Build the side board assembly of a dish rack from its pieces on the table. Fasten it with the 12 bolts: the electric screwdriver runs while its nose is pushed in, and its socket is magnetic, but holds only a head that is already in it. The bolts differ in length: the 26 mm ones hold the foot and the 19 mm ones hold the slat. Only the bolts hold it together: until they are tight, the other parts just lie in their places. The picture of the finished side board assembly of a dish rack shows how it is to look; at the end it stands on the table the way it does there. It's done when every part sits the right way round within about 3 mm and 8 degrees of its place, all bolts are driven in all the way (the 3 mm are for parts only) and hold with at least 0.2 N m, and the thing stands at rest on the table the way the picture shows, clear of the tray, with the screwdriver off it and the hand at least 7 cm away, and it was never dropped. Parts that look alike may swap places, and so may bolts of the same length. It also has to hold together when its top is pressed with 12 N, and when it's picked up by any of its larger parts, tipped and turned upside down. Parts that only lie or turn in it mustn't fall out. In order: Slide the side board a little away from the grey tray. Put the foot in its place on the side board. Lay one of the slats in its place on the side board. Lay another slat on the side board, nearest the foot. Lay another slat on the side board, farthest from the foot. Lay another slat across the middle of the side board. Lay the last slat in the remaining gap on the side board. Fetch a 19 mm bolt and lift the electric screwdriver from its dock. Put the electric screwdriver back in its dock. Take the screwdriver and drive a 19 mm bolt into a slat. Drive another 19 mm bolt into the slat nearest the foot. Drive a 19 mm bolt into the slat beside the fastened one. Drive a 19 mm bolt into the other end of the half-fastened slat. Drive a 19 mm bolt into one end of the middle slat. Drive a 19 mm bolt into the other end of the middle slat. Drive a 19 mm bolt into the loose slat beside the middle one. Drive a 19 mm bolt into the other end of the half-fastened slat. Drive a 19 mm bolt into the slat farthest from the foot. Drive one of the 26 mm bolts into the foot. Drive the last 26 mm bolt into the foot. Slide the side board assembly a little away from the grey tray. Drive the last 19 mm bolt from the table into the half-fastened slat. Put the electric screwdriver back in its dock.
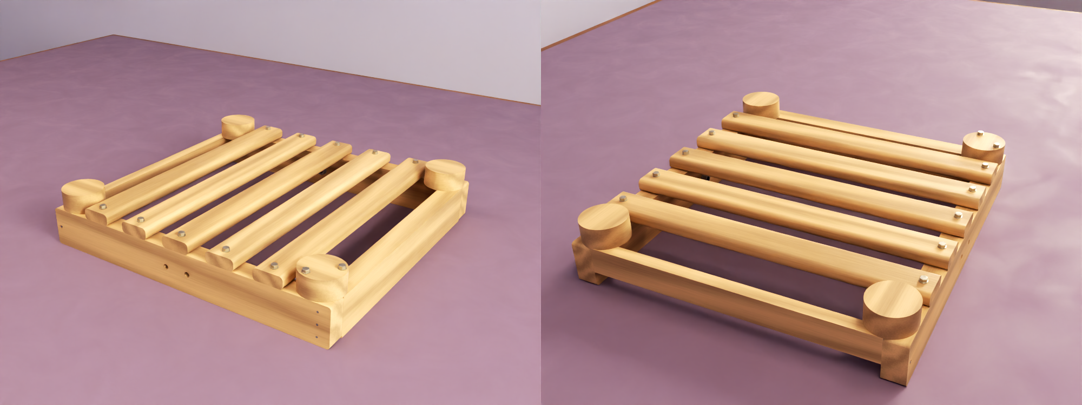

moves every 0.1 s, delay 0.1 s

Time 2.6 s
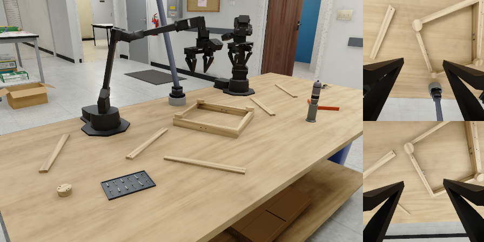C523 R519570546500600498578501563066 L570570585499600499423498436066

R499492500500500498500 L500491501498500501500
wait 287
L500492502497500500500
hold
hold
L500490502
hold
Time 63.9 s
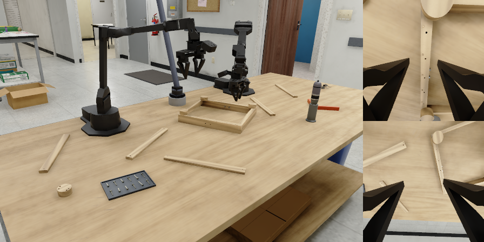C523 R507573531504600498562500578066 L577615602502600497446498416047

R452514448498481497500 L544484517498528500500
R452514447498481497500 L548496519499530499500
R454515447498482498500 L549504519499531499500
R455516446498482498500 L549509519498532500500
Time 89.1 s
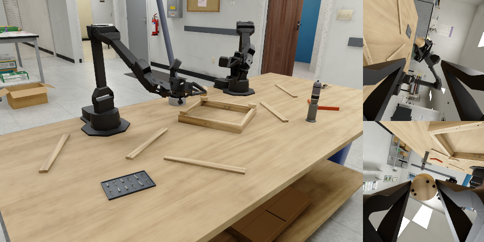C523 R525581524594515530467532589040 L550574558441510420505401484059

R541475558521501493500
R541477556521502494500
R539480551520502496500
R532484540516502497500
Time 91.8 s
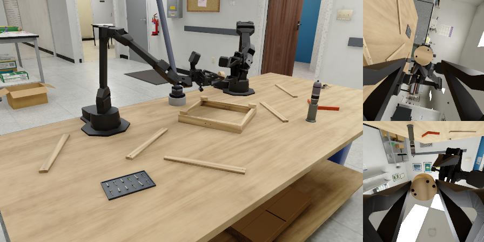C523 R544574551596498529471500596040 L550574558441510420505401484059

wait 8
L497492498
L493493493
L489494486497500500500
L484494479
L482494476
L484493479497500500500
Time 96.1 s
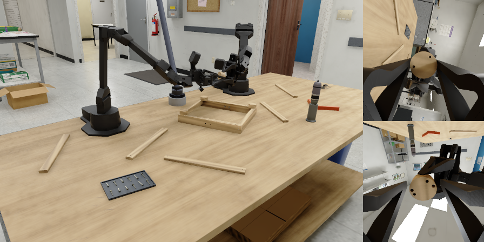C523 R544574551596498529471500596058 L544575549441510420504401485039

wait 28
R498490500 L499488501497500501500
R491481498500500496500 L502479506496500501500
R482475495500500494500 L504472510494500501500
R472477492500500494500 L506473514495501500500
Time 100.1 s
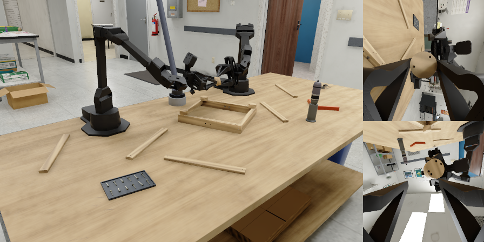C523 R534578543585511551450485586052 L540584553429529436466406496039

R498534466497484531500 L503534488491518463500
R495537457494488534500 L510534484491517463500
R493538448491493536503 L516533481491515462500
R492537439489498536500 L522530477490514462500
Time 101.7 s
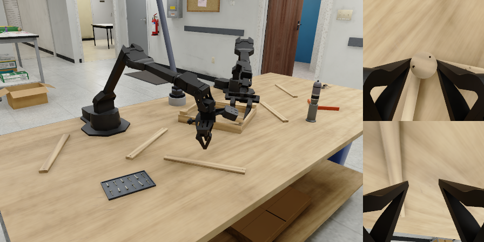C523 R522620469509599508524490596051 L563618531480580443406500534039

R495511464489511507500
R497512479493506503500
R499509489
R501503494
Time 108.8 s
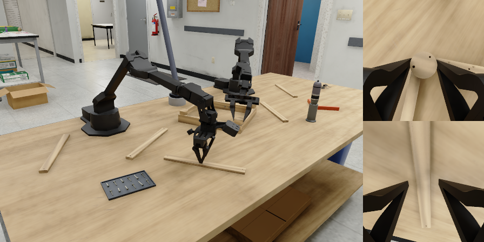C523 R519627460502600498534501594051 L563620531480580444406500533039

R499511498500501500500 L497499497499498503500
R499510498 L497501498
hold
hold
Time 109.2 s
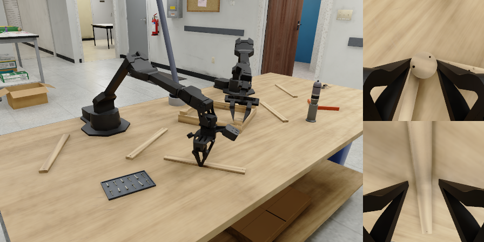C523 R519630460502600499534500594051 L563620531479580443405498532039

hold
R500497498499501499470
hold
hold
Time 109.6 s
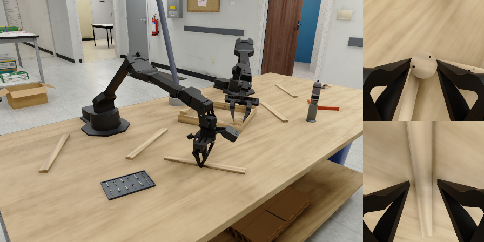C523 R519631460502600499534500594037 L563620531479580443405498532039

hold
hold
hold
hold
R500495498499500499490
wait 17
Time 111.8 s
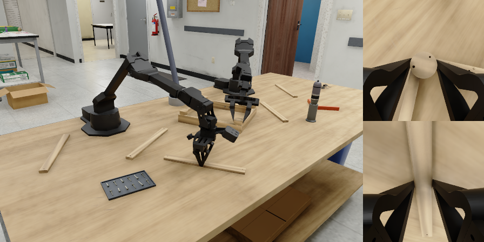C523 R519631460502600499534500594028 L563620531479580443405498532039

hold
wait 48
L498498499499500500514
L498498499499500500508
hold
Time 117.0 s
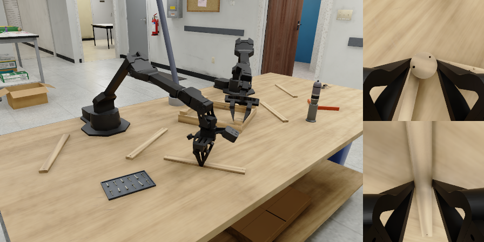C523 R519631460502600499534500594028 L563621531479580443405498532047

hold
hold
hold
hold
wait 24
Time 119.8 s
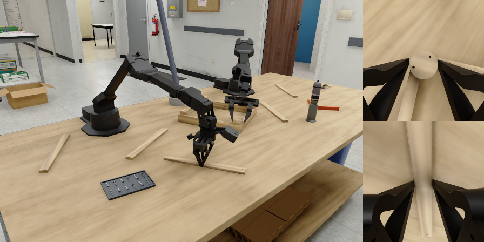C523 R519631460502600499534500594028 L563622531479580444405498532047

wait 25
L499493498
R501482496498500498500 L498477497496500501500
R502465494496501496500 L498455495494500501500
R504449496496501494500 L500437496492500501500
R506435498495502493500 L503423498
R509427507495505492500 L509416503492498501500
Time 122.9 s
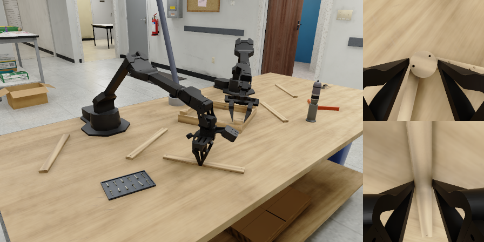C523 R518628461501600499535500594028 L563618531479580444405498532047

R510429520495509493500 L518422512496496500505
R511436537496514494500 L530434523500494499500
R511444551497519494500 L541448534504493499500
R511451562498523495500 L549458543507491498500
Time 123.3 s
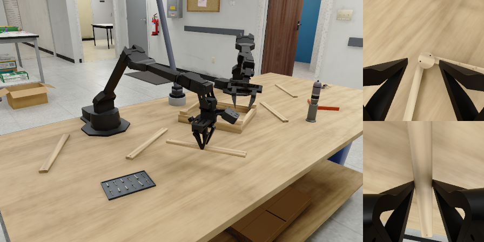C523 R521615469503600497548501588028 L569606537483583447404498528052

R512455567499525495500 L554464548509490498500
R512457570499525496500 L556470551510489497500
R511459572499526496500 L557476552511489497503
R509462574500526497500 L556483554511488497500
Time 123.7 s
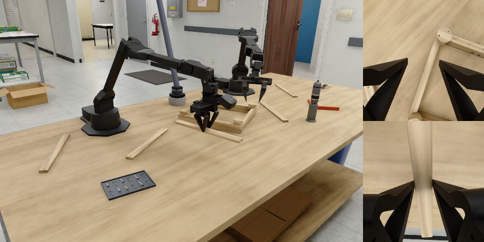C523 R524608490503600498572500569028 L585604552490591459402497518055

R508466575500526497500 L555488555511488497495
R508471575500526497500 L553493557511488498500
R508475576500527497500 L552498557511488498500
R509476576500527496500 L550505557512488498500
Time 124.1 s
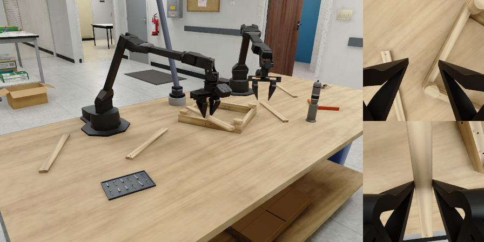C523 R527605513501600498590500544028 L602608569496596474400498505050

R510476576500527495500 L549511557512488498500
R510482575499527496500 L546515554511489498500
R510491575499527498500 L543516550509490498500
R510498574500527498500 L534519541508492499500
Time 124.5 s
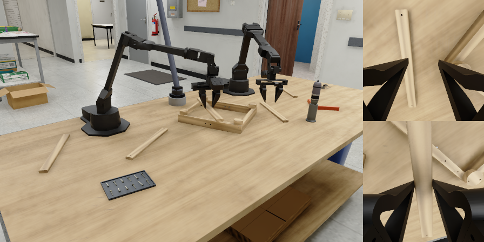C523 R530604536500600498599500512028 L616617587500600490400499493050

R513503574500527498500 L524524531507494500500
R514507573500527498500 L514521518504496500500
R514508574500526498500 L507519509
R513508572500525498500 L504514504
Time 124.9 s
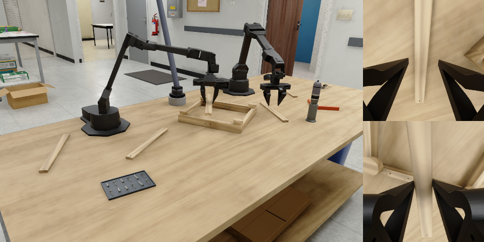C523 R532607558499600498598500480028 L621625595500600497401499488050

R512509569500524498500 L502508502
R511511558500520498500
R509515545501515497500
R507517529501509498500
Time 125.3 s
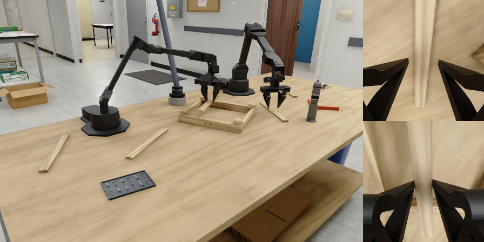C523 R535614578499600498590500456028 L622627595500600497401499488050

R506518516
R504513508
R504508504500501498500
hold
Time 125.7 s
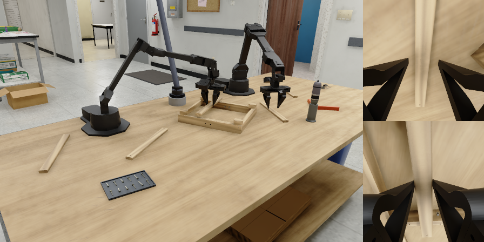C523 R536619580500600498589500454028 L622627595500600497401499488050

R501501502
hold
hold
hold
hold
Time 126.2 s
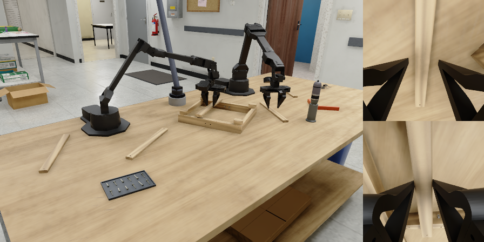C523 R536620581499600498589500454028 L622627595500600497401499488050

hold
hold
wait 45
R504496501501500498500 L502503499
R505498501501500497500 L503508499
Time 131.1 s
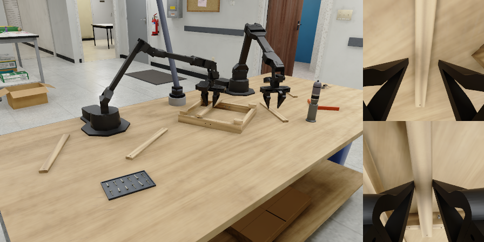C523 R536620581499600498589500454028 L622627595500600497401499488050

R505501501500500498500 L503513499
R504503501 L503514499
L502511500
R503501500500500499500
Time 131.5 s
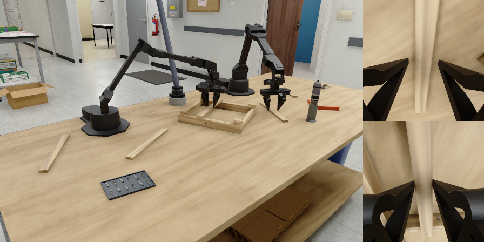C523 R536621581500600498589499454028 L622631595500600497401500488050

hold
L502500500500500500470
hold
hold
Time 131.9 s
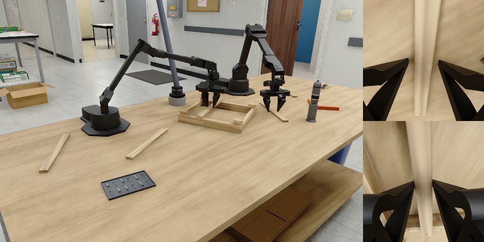C523 R536621581500600498589499454028 L622632595500600497401500488041

hold
L501498499
hold
hold
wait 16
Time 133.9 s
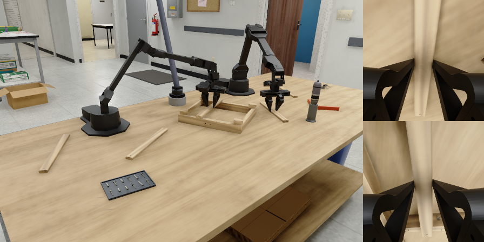C523 R536621581500600498589499454028 L622632595500600498401499488028

hold
hold
hold
hold
hold
hold
hold
hold
hold
hold
hold
hold
hold
R503500500
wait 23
R503500500500500499514
R503500500500500499508
hold
hold
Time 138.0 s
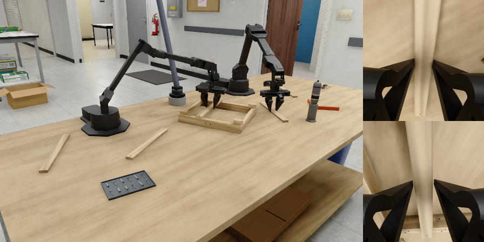C523 R536623581499600498589500454036 L622632595500600498401499488028

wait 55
R503492500 L501496499499500500500
R504479501501500496500 L502485496497500499500
R504463501502500494500 L503472494495500499500
R504449499502501493500 L502460492494501498500
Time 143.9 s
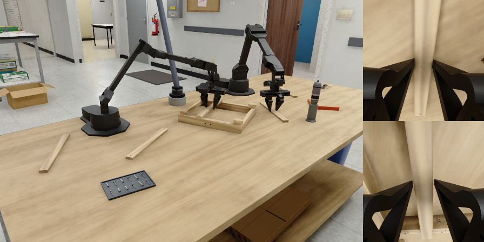C523 R536623581498600497589500454036 L622632596500600498401499488028

R504437496502502491505 L499449489494502498500
R499434486502505491500 L490442484494504498500
R493441475502509492500 L479440480495508499500
R485454459502513494500 L465445475497511499500
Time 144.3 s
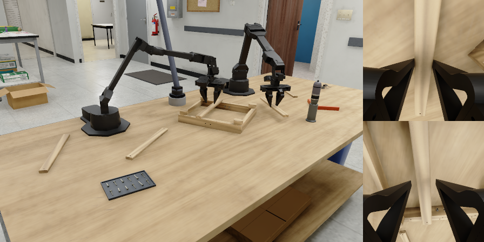C523 R535611578502600498587498450041 L620622594500600498400500491028

R477467447501517495500 L455450471498515499500
R474476438501520496500 L446455467498517500500
R472479434501522496500 L441460465498519500500
R471480432501522496505 L438469463498519500500
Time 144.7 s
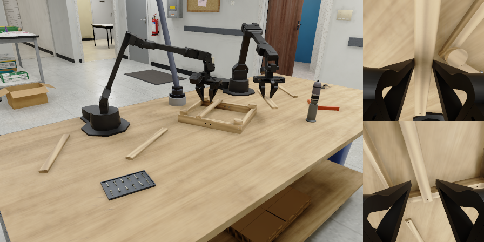C523 R527608561501600498576498435041 L605610585500600498400500508028

R471480431501522496504 L435477461498520500500
R471480432500522496500 L435488460498520500500
R471482433500522496500 L435498460499520500500
R471481433500523496500 L438508463499519500500
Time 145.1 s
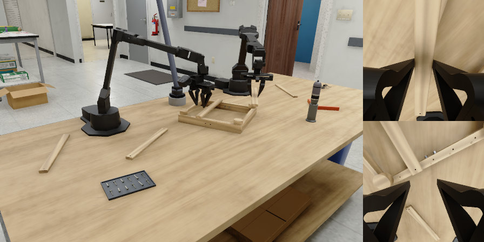C523 R518606540500600498558499419045 L585606573499600498404500529028

R470480433500523496504 L443515467499518500500
R470479433499523496500 L455520473498515500500
R469480434499523496500 L467522480498511500500
R464482438499523495500 L482521487
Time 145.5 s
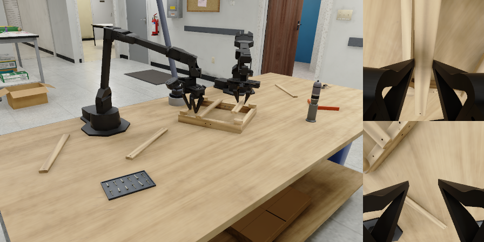C523 R509604520500600499537499407049 L570614565499600499410500544028

R457484442499523495500 L492519492
R450488450498524495500 L498513494498502501500
R445493457498524496504 L501508497
R441497462498524497500 L501504499
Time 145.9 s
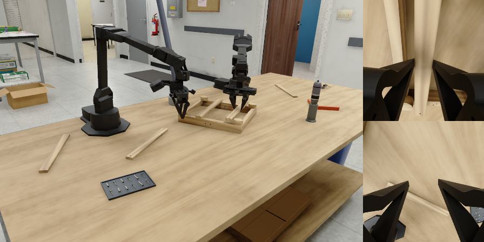C523 R494604503500600498513498401050 L568620563499600498412500547028

R439501464499524498500
R437502464499525498497
R435503464499525498500
R434503466498525498500
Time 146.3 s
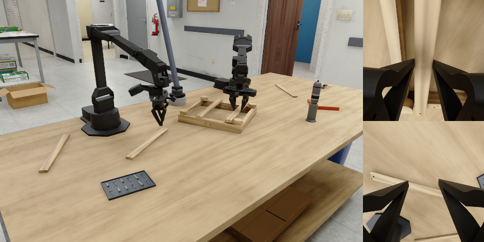C523 R474607492499600499488499401050 L568621563499600498412500547028

R434503468498525498500
R435502468498524498500
R435501467498524498500
R435499468497525498500
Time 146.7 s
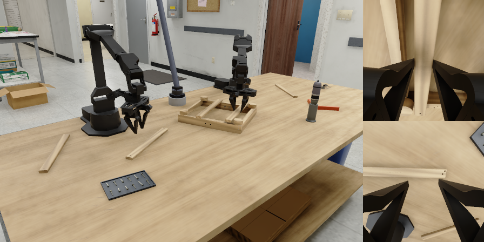C523 R454610482499600500462500407050 L568621563499600498412500547028

R433499471496526498500
R431499480496527498500
R429501490497529499500
R428503500498530499500
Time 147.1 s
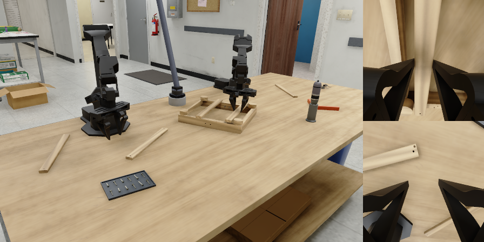C523 R433612476499600500438499422050 L569621564499600498412500547028

R428505507498531499500
R428505510498531499500
R428505510497532500500
R428506511498532500500
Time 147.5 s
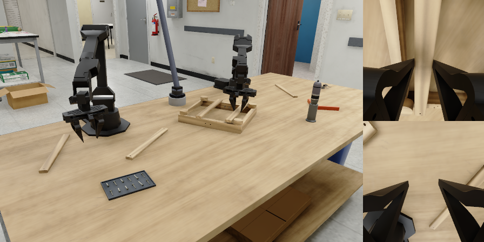C523 R410616478500600501416500446050 L569621564499600498412500547028

R427508512499532500500
R431510511499530500500
R437513509500527500500
R452518509500521500500
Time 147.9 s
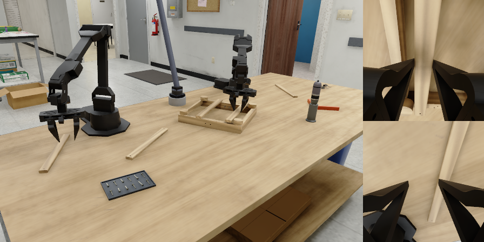C523 R389619482500600501403500476050 L569621564499600499412500547028

R466520507500515500500
R480518504
R491516503500505500500
R496511502
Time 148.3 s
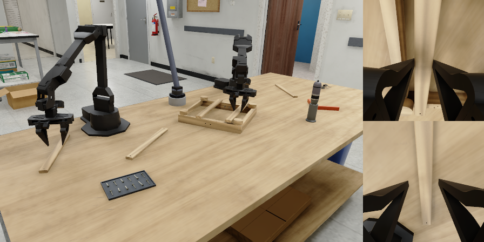C523 R381625484500600501401500488050 L569621564499600499412500547028

hold
hold
hold
R500501500
hold
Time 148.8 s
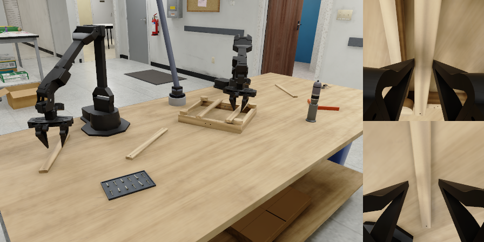C523 R380626484500600502401500489050 L569621564499600499412499547028

hold
hold
hold
hold
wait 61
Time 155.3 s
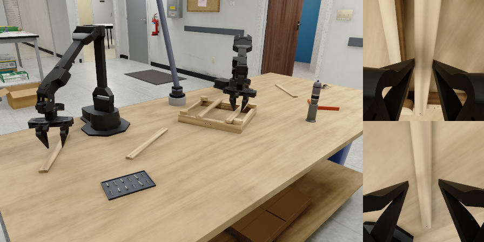C523 R380626484500600502401501489050 L569622564499600499412499547028

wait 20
R499502499 L501491497
R499507499 L501488497497499501500
R498512500 L501487497
R499515501500501500500
R499513501
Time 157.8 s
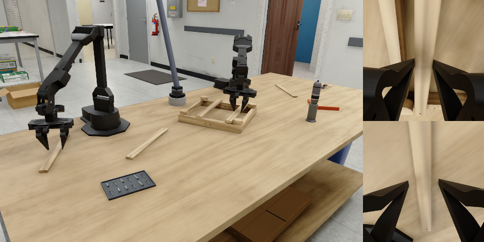C523 R380629484500600502401500489050 L569622564499600499412499547028

hold
hold
R499502501500500500470
hold
